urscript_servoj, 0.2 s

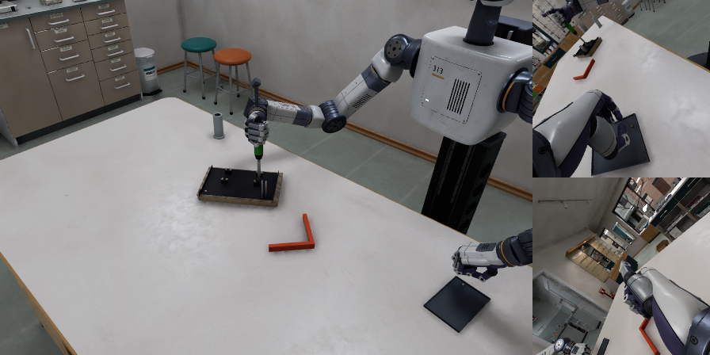R joints 23 29 7 84 111 -70 20, 581 -247 261, -13 99 6, 99 13 4, 0, tips 54 100 78, 22 35 62, 5 29 63, -11 30 68, -28 41 75. L joints 76 85 -104 112 117 -44 -71, 382 329 47, 0 0 -100, -21 98 0, 1, tips 18 -35 106, 18 -58 108, 7 -43 74, -10 -40 66, -21 -39 60. Torso joints 662. Base. Camera 1198 598 856, -46 -66 -59, -82 57 0
servoj([0.3979, 0.4978, 0.1300, 1.4622, 1.9408, -1.2287, 0.3561]) # right
rq_move(255) # right
set_thumb([0.054, 0.100, 0.078]) # right
set_index([0.022, 0.035, 0.062]) # right
set_middle([0.005, 0.029, 0.063]) # right
set_ring([-0.011, 0.030, 0.068]) # right
set_little([-0.028, 0.041, 0.075]) # right
servoj([1.3223, 1.4785, -1.8237, 1.9531, 2.0336, -0.7750, -1.2472]) # left
rq_move(254) # left
set_thumb([0.018, -0.035, 0.106]) # left
set_index([0.018, -0.058, 0.108]) # left
set_middle([0.007, -0.043, 0.074]) # left
set_ring([-0.010, -0.040, 0.066]) # left
set_little([-0.021, -0.039, 0.060]) # left
set_torso([0.662])
set_base([0.000, 0.000, 0.0000])

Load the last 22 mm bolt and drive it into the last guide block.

servoj([0.4047, 0.5003, 0.1274, 1.4538, 1.9388, -1.2317, 0.3521]) # right
set_index([0.022, 0.036, 0.061]) # right
set_middle([0.005, 0.032, 0.059]) # right
set_ring([-0.011, 0.032, 0.064]) # right
set_little([-0.028, 0.041, 0.073]) # right
servoj([1.3220, 1.4791, -1.8238, 1.9531, 2.0342, -0.7747, -1.2484]) # left
rq_move(255) # left
set_middle([0.007, -0.043, 0.075]) # left
set_base([0.000, 0.000, -0.0004])
